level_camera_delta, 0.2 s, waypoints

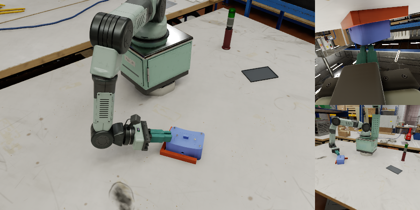R 34 738 700, 96 24 17, -18 0 98, 6. Camera 816, 0 65 76, 100 0 0

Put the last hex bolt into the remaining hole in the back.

R500500500500500500497
